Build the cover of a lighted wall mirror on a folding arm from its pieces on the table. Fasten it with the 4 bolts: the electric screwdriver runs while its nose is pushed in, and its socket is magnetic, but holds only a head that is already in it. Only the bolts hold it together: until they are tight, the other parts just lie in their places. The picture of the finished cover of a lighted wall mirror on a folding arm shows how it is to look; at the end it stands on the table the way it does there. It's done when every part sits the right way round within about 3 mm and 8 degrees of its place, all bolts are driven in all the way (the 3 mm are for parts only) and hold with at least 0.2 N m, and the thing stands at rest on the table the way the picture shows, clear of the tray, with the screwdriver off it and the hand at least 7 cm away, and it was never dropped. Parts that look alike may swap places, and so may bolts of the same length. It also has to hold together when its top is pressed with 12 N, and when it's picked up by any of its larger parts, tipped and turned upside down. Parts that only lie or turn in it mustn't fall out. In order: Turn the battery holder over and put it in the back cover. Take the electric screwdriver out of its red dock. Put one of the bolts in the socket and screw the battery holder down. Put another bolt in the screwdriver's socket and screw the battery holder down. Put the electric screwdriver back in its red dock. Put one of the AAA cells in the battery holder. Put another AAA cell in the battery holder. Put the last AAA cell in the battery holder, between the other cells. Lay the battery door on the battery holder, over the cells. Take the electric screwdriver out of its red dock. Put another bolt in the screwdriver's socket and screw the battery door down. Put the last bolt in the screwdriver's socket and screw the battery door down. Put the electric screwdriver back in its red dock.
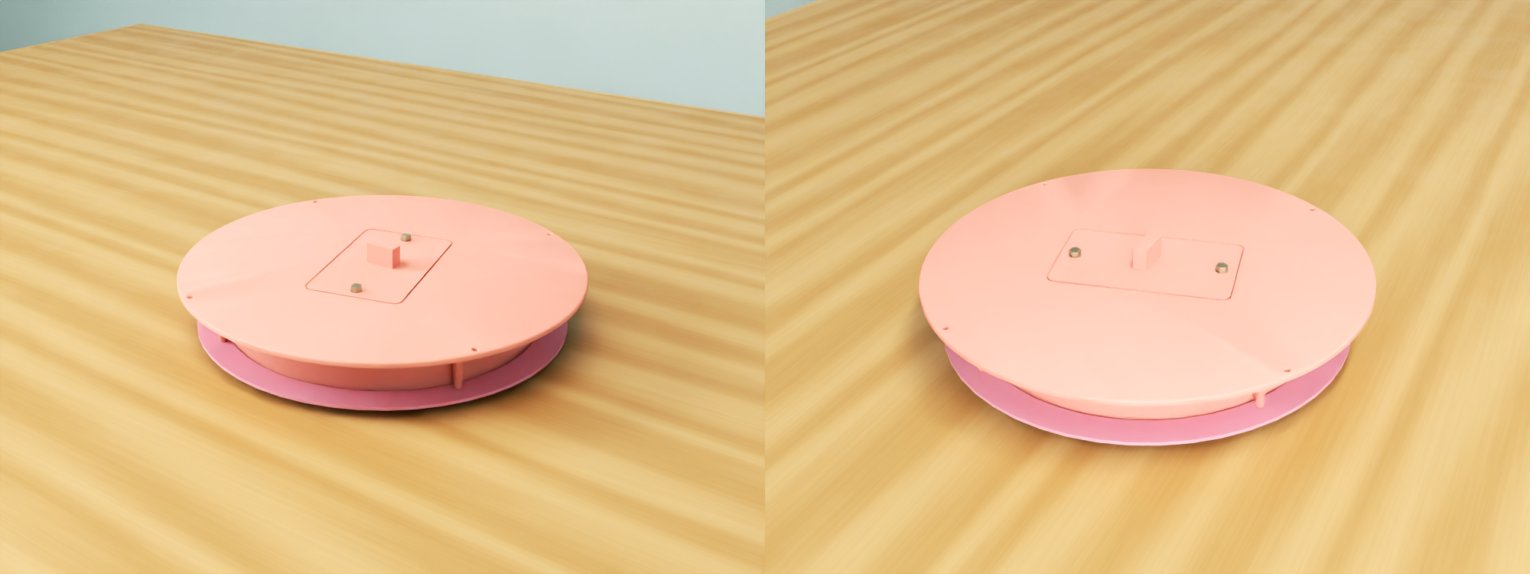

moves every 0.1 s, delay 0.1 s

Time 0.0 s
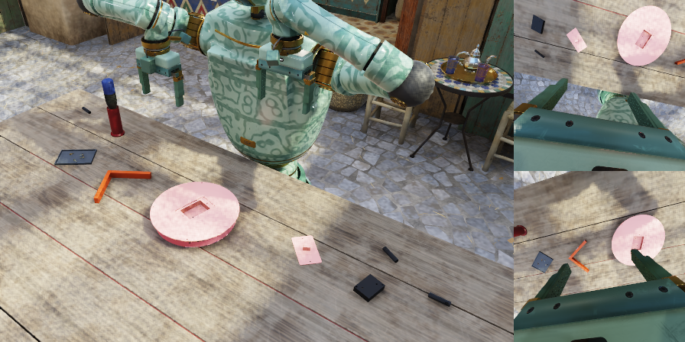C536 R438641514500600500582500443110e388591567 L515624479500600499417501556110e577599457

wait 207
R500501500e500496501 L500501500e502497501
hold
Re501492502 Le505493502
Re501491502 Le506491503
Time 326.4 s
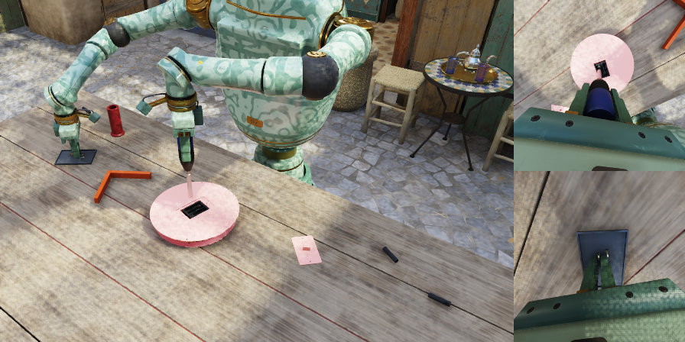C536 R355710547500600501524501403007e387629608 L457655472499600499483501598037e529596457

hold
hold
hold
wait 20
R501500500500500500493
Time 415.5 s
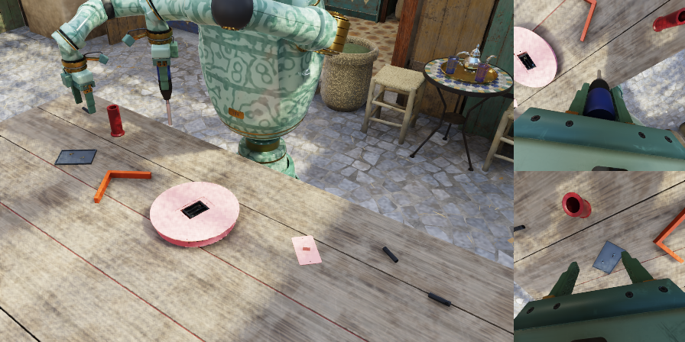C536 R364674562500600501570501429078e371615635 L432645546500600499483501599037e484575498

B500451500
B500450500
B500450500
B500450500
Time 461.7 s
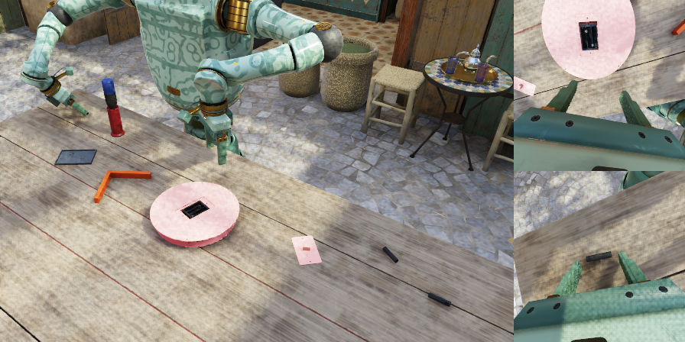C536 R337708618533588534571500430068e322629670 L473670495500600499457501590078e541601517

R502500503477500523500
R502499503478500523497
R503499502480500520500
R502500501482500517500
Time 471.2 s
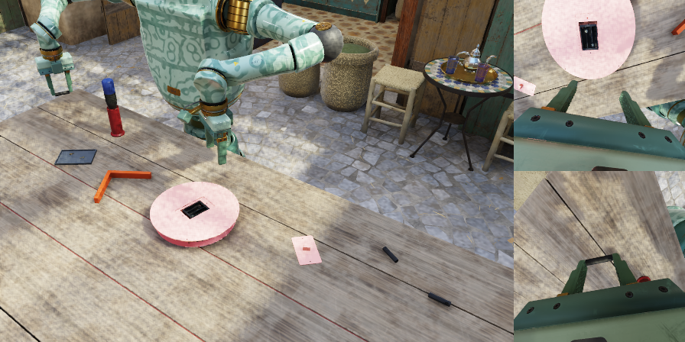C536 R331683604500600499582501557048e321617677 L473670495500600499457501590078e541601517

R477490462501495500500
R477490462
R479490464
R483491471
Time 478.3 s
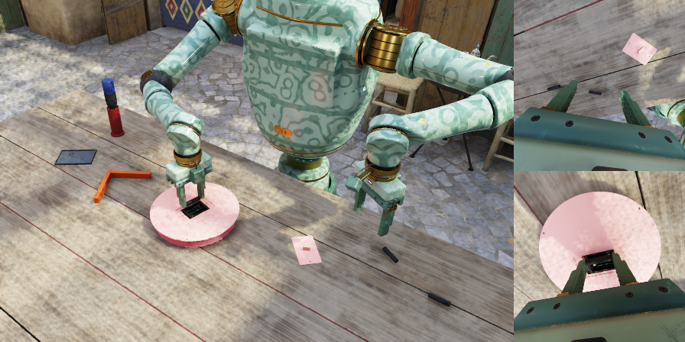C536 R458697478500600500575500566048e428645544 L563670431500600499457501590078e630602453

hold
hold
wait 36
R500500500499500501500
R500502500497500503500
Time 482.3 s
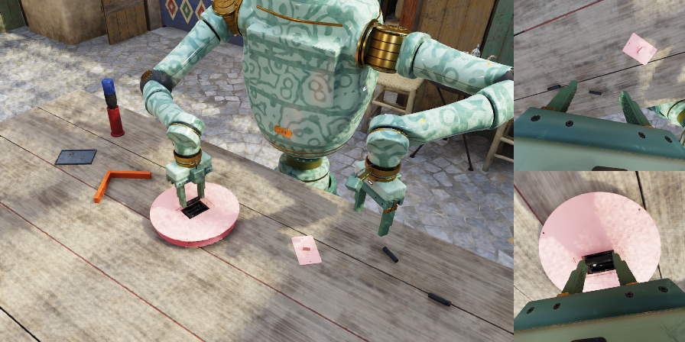C536 R459697478500600500574500567048e428645544 L563670431500600499457501590078e630602453

R500503499496500504500e503507504
R500504499495500505500
R500505499496500504500
R500505500
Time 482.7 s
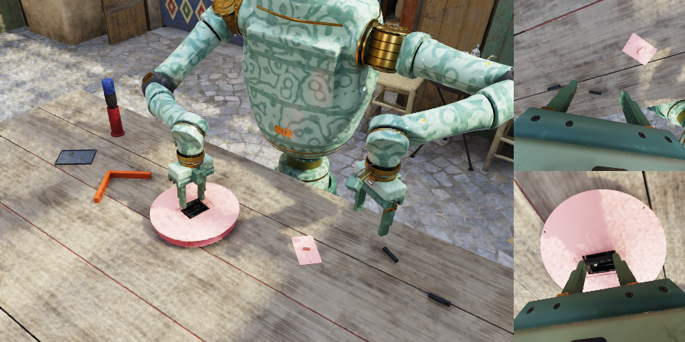C536 R458699478494600495574508567048e429647546 L563670431500600499457501590078e630601453

R500504501500500501500
R501502502
R502500502
R502500502501500498500
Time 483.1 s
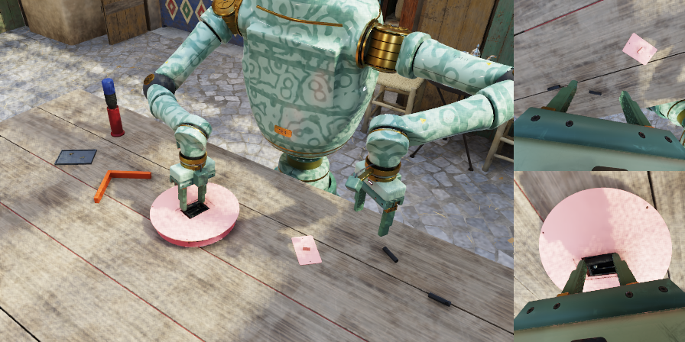C536 R458701478492599494574510567048e429649546 L563670431500600499457501590078e630601453

R501501502503500496500
R500502501505500495500
R500502501505500495500
R499502501
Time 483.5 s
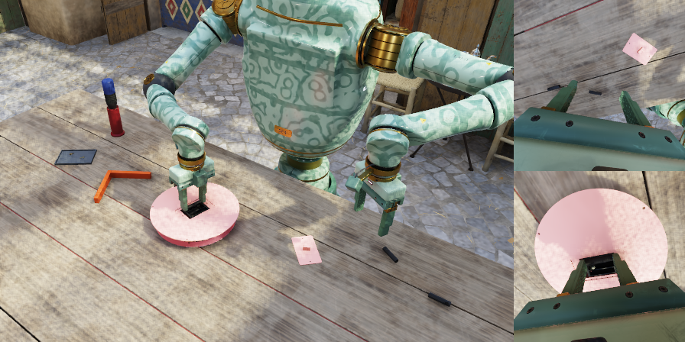C536 R459701478497600498574504567048e429648546 L563670431500600499457501590078e630601453

R499502501501500499500
R499502502
R499502502
R499503502
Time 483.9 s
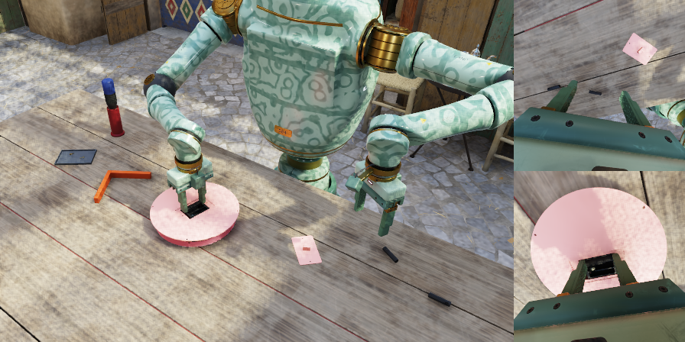C536 R459702478500600501574500567048e430648545 L563670431500600499457501590078e630601453

R499503502
hold
R500500501
hold
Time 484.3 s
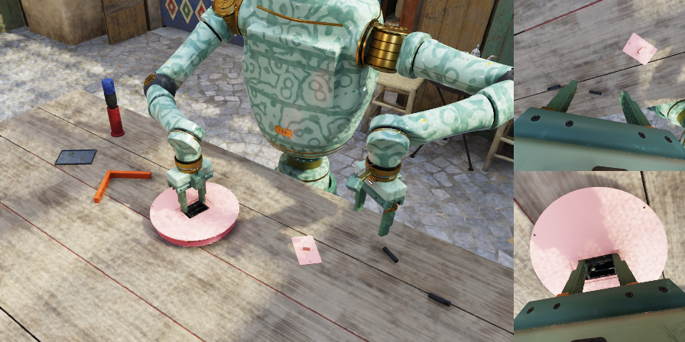C536 R459702478500600500574500567048e430648546 L563670431500600499457501590078e630601453

hold
hold
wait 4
R499500501500500500515
R499500501500500500510
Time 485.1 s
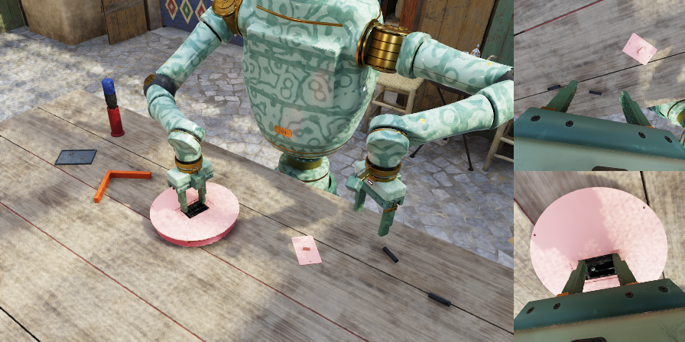C536 R459702478500600500574500567048e430648545 L563670431500600499457501590078e630601453

hold
hold
R500498500
R500493500
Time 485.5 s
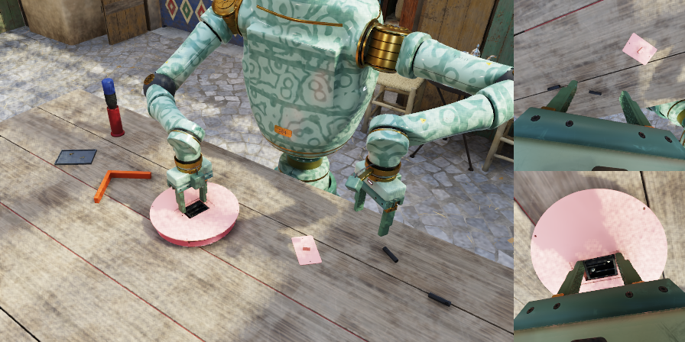C536 R459702479500600500574500567058e429648546 L563670431500600499457501590078e630601453

R500488500
R501485500
R501486500
R500492500
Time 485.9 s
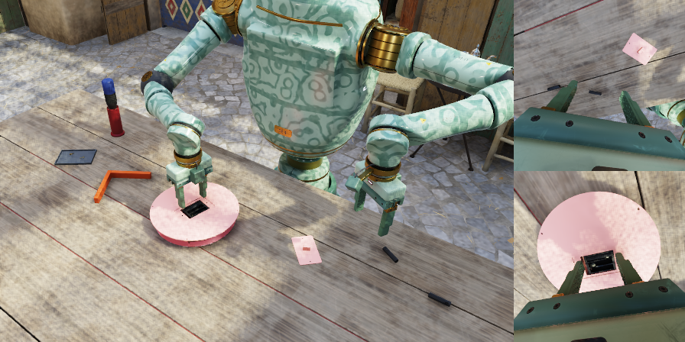C536 R459697478500600500574500567058e428646545 L563670431500600499457501590078e630601453

hold
hold
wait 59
R500495500 L502502502
R500489500500500500475 L506507504
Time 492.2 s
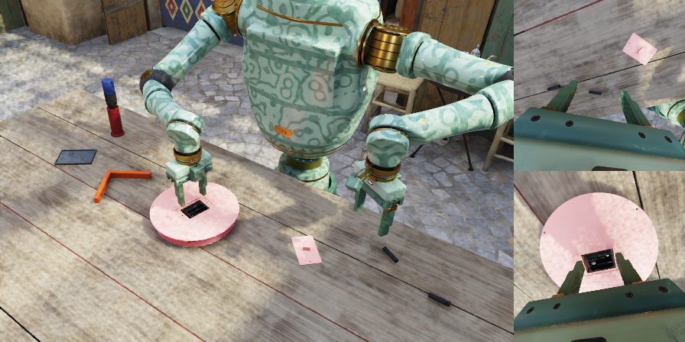C536 R459696478500600500574500567058e427645544 L563670431500600499457501590078e630601453

R498480502500504500500 L513515507
R495471506500509500460 L519522509
R488468512500517500476 L523528511
R478468519500525500500 L526533514
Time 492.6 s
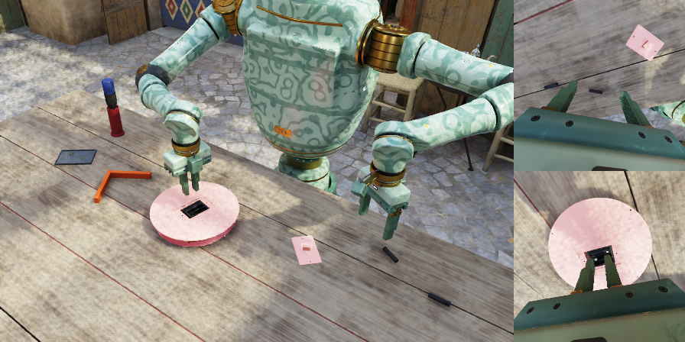C536 R458688479500600500579500562016e424640544 L568676434500600499457501590078e634604456

R471473525500528500500 L528534515
R467478529501528500500 L529532515
R465481531501524499500e480483535 L522533512
R465482531501520499500 L512534507
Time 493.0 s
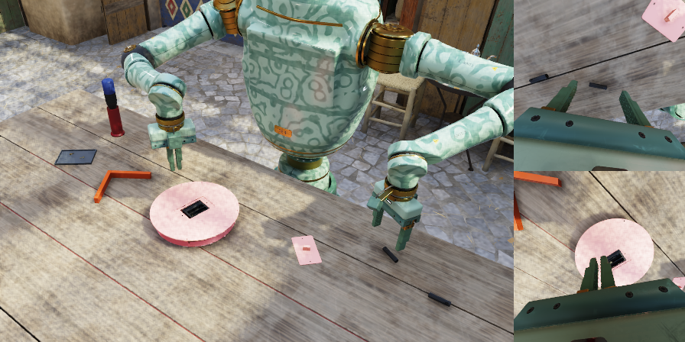C536 R446676488499600500596501528007e414629554 L579691440500600499457501590078e641607464

R464482530501514500500 L505528503
R463482531501508500500 L502519501
R463482532500504500500 L501509501
R463482532 L500502500
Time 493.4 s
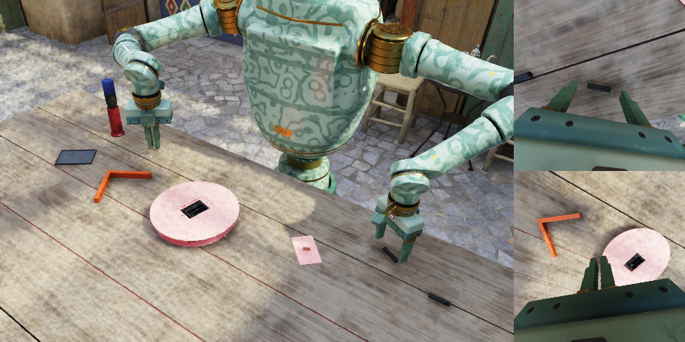C536 R430668501500600500600500506007e407622570 L583703442500600500457501590078e639608462

R464482532
R466482532
R466482532
R466482531
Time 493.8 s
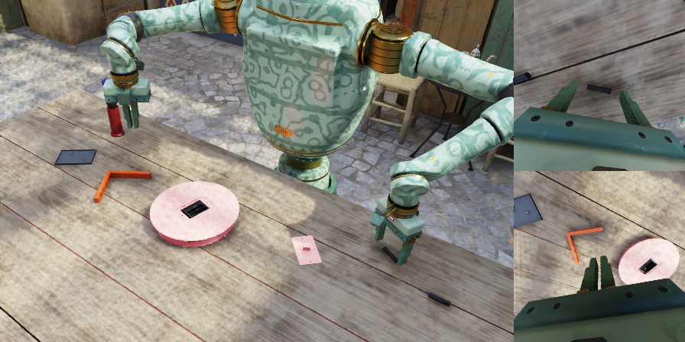C536 R413660516500600499600500505007e405614591 L583704441500600499457501590078e639608462

R468483529
R470484527
R477487521
R485491513
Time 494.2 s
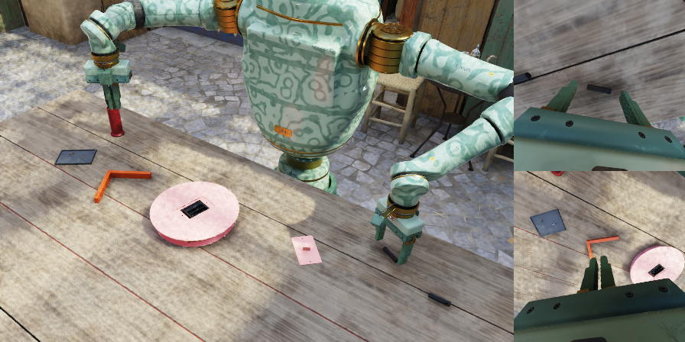C536 R401653527500600500600500505007e406611600 L583704442500600499457501590078e639608462

R493496507
hold
hold
hold
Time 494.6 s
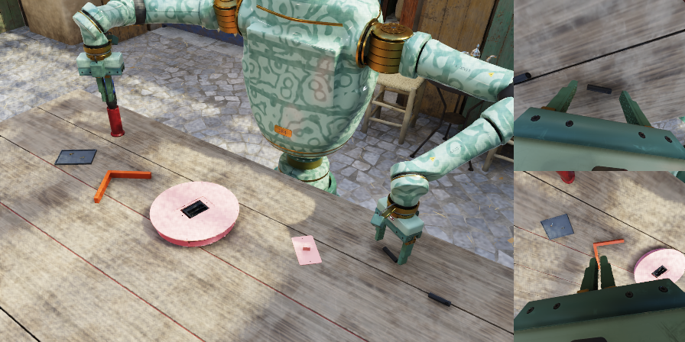C536 R397651531500600500600500505007e406609603 L583704442500600499457501590078e639608462

R500499500
hold
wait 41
L500500501500500500460
L500502501500500500460
